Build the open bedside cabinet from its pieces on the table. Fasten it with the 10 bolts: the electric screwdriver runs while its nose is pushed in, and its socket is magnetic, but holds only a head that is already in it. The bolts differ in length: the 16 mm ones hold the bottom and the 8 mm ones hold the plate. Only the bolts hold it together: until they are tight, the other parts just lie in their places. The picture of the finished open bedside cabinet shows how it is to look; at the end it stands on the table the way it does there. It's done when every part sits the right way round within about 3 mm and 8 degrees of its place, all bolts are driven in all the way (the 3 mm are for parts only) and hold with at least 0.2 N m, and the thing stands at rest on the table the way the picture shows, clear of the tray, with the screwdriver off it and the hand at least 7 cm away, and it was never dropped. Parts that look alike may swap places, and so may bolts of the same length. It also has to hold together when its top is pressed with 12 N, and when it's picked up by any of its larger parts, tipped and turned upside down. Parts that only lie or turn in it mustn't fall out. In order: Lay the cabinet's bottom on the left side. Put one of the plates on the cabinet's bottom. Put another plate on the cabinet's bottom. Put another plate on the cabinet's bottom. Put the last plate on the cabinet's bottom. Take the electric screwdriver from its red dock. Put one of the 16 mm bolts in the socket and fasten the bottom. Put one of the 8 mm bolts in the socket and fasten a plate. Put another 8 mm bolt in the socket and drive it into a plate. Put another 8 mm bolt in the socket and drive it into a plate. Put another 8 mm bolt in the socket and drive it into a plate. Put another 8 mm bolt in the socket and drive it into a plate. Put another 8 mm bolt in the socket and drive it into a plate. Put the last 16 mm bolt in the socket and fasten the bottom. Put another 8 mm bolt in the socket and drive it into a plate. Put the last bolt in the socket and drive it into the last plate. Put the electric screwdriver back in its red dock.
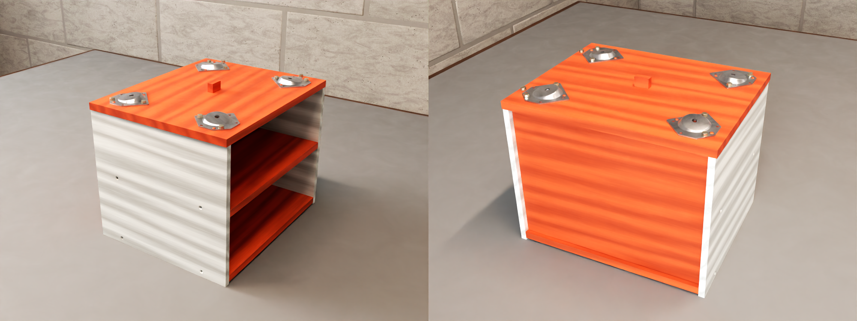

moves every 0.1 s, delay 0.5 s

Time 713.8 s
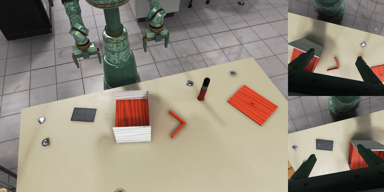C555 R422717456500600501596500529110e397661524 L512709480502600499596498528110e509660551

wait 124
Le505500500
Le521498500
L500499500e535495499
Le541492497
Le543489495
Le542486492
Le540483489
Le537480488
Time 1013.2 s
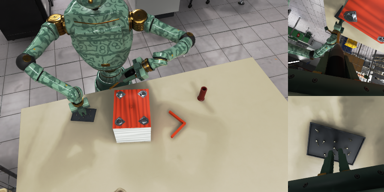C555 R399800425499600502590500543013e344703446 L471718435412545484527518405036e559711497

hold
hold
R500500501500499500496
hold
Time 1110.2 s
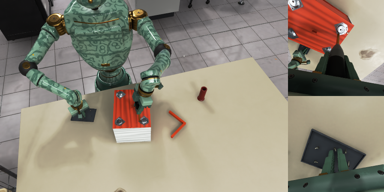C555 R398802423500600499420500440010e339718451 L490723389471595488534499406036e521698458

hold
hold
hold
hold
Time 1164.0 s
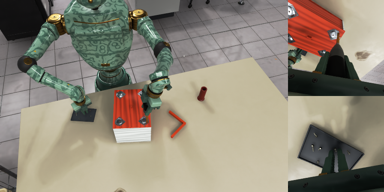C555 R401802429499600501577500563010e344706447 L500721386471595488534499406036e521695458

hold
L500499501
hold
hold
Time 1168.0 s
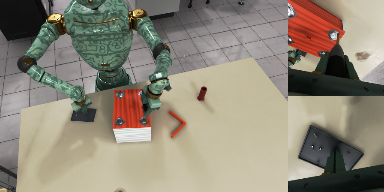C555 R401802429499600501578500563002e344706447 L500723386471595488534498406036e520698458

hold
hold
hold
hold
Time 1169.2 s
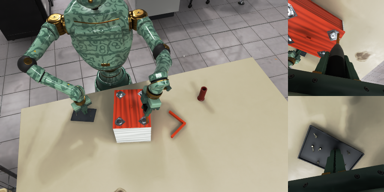C555 R401802429499600501578500563002e344706447 L500723386472595488534498406036e520698458

R515472500503533492500 L479485533499501514500
R516476500504535491500 L475492540499501519500
R517476501505535491500 L473494544500501523500
R516477500506535491500 L471496545500501525500
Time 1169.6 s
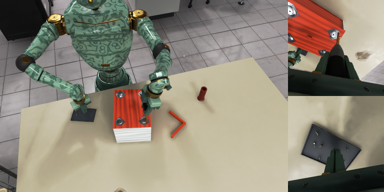C555 R402795428501600501583498556002e341701447 L499718387470595488534499406036e521695458

R515479499508535491500 L472497544500501525500
R515480499509535491500 L472497544499501525500
R515481499510535491500 L471496544499501524500e515541529
R515481499511533491500 L471498538500501520500
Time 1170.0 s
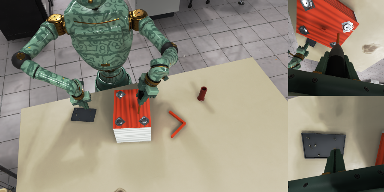C555 R409783429514599503598486511002e337701449 L490713401451586485534503406036e536705468

R516480500513534491500 L471502532500501516500
R516478500514534491500 L474507523500501510500
R516476502515533492500 L478510515500501505500
R516475502516532492500 L482511507
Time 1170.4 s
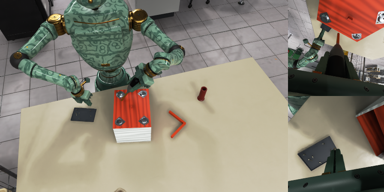C555 R415774428528596503588476458002e334703451 L478713419424562484530513405036e545722480

R517473501516531492500 L487510502
R517474500514525493500 L493507501
R517476501510516495500
R515481501505508497500 L500499501
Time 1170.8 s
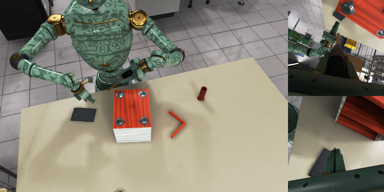C555 R422765429542591504552480417002e333705451 L466715431413547484526518405036e545732486

R513486501
R507492501500501500500
R503496501
hold
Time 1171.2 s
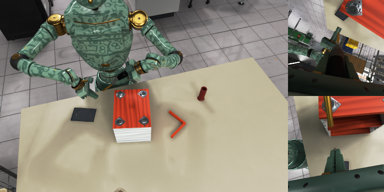C555 R429754429552585504513497401002e334705451 L462719432412546485526518405036e543735485

L500499501
hold
hold
hold
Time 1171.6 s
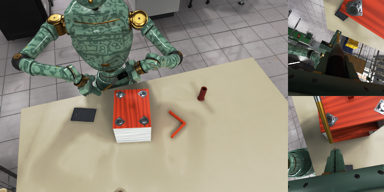C555 R434749430554584504508500400002e337704449 L462719432412546485526518405036e543735485

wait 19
R500499501
R504495502
R508490504
R510488503
R509488502
R506492501
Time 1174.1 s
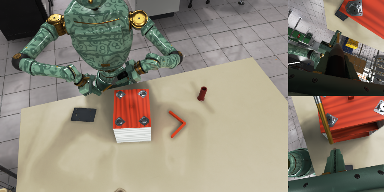C555 R434749430554584504508500400002e337704449 L462719432412546485526518405036e543735485

hold
hold
hold
R499499501
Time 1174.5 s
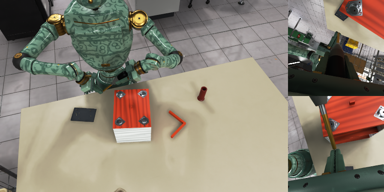C555 R437745431553585504508500400002e340701448 L462719432412546485526518405036e543735485

R496502501
R497501502
R498500502
R500499502
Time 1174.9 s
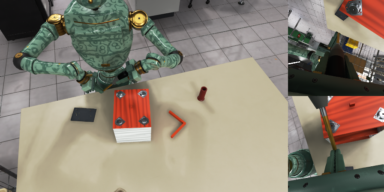C555 R438745431553585504508500400002e340701448 L462719432412546485526518405036e544734486

hold
hold
hold
hold
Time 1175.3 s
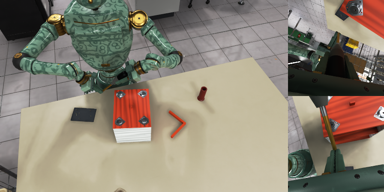C555 R437745431554584504508499400002e339702448 L461719432412546486525518405036e543735485

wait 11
R500499500
R500501499500500500514
R500501500500500500512
hold
hold
hold
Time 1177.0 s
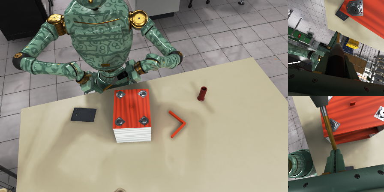C555 R437745431553584504508499400002e339702448 L462719432412546486525519405036e543735485

hold
hold
hold
hold
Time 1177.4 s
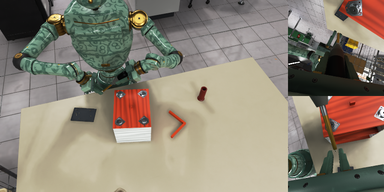C555 R437746431553584504508500400015e339702448 L462719432413546485526518405036e543735485

hold
hold
hold
hold
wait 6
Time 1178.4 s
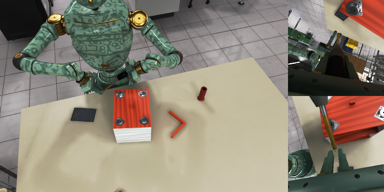C555 R437746431553584504508500400014e339702448 L462719432412546485526518405036e543735485

hold
hold
hold
hold
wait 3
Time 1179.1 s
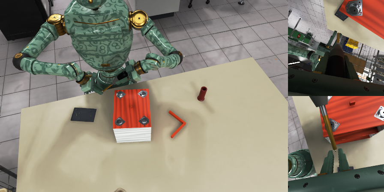C555 R437746431553584504508500400014e339702448 L462719432412546485526518405036e543735485

hold
hold
hold
hold
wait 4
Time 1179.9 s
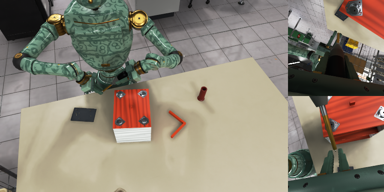C555 R437746431553584504508500400014e339702448 L462719432412546485526518405036e543735485

R497498500
R490495499501501500500
R483496499503506502504 L501496500
R481509498509517505500 L505489499
R482522498515527508497 L508483493500499498500
R485527499517532510500 L506484477502497492500
R488526500516534511500 L501489463504496485500
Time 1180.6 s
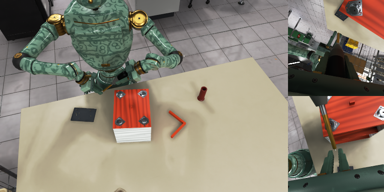C555 R435745430553584504508500400014e337702449 L462719432412546485526518405036e543735485

R488526500514535511500 L497494456504494479500
R488525500513535511500 L496496454504492476500
R488521499512536510500e507502497 L497497455504491475500e463456465
R488520498511537510500 L497498455504491475500
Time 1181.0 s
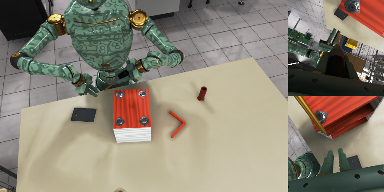C555 R428752430545589503472517406015e335703450 L464714427415551484528518406036e543728481

R489521498509537511500 L495499453503491475500
R490522498507537511500 L494499454502491477500
R489522498506537510500 L494502459501493482500
R488522498505537509500 L495507468500495487500
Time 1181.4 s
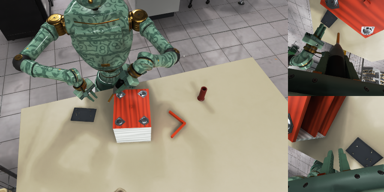C555 R423763429531595502426525438015e338705449 L463712408438577482542513410036e531709464

R488524498504538510500 L497513482
R488527499502536510500 L499513493499499498500
R490529500501531508500 L500508499
R492528500500522506500
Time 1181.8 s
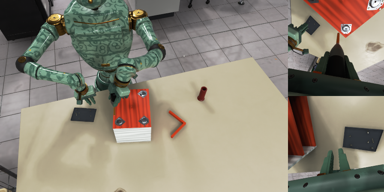C555 R419772428516599500402516490015e341708448 L460712388468593482555502416035e507692454

R494524500500511503500
R498517500
R500508501
R500502501499500500500
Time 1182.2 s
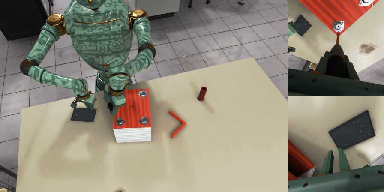C555 R414784426502600499409503541015e344714448 L460717383474595481557499418036e501692453

hold
R500499500500500500500
hold
hold
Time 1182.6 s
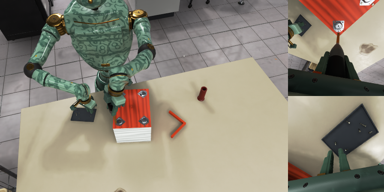C555 R413792426500600499413500550015e346719449 L459717383474595481557499418036e501692453

R500499501
hold
hold
hold
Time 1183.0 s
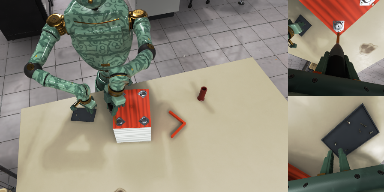C555 R413792426499600499414500550015e346719449 L459717383474595481557499418036e501692453

hold
hold
hold
hold
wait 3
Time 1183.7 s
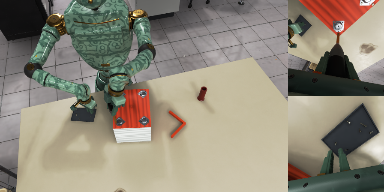C555 R413792426500600499414500550015e346719449 L459717383474595481557499418036e501692453

hold
hold
hold
hold
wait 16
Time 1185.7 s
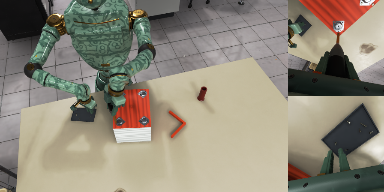C555 R413792426499600499414500550015e346719449 L459717383474595481557499418036e501692453

hold
hold
hold
hold
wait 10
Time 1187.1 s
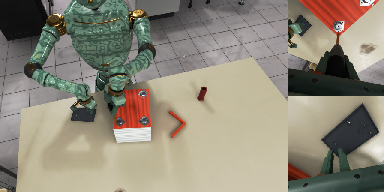C555 R413792426499600499414500550015e346719449 L459717383474595481557499418036e501692453

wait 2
R500500501500500500494 L500499501
R500508501 L501503502
R499518501 L501507504
R498520501 L501506503
R498517500
R498512500
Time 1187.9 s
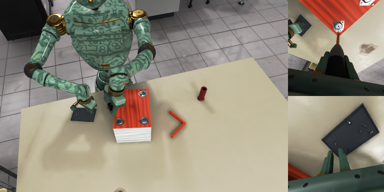C555 R413792426499600499414500550015e346719449 L459717383474595481557499418036e501692453

R499509501
hold
R501501501
hold
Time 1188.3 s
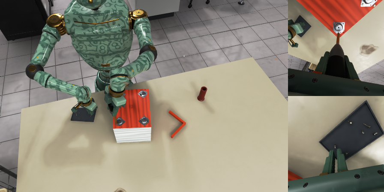C555 R412799426499600499414500550008e347723450 L460720384474595481557499418036e503695453

hold
R500500501
hold
hold
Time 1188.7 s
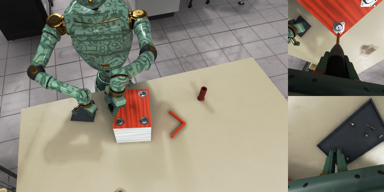C555 R412802426499600499414500550007e347725450 L460720384474595481557499418036e503694453

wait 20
L500499501
L500500501
L501500501
L501500501
hold
L500500500500500499500
L499500500
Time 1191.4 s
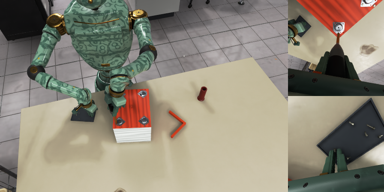C555 R412802426499600499414500550008e347725450 L460720384474595481557499418036e503695453

L499500501
hold
L500500502
L500500503
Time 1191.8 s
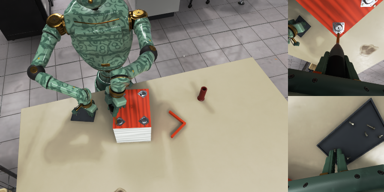C555 R412802426499600499414500550008e347725450 L460721384474595481557499418036e503695453

L501500503
L502500501
L502500500
hold
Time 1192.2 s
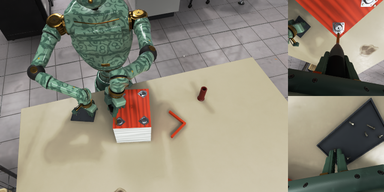C555 R412802426499600499414500550008e347725450 L460721384475595481557498418036e503695453

L501500499
L500499499
L499499500
hold
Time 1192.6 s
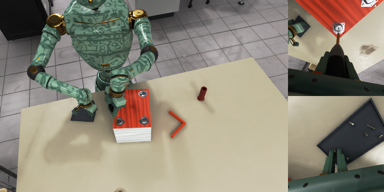C555 R412802426500600499414500550008e347725450 L460721384474595480557499418036e503696453

L500499502
L501499502
hold
hold
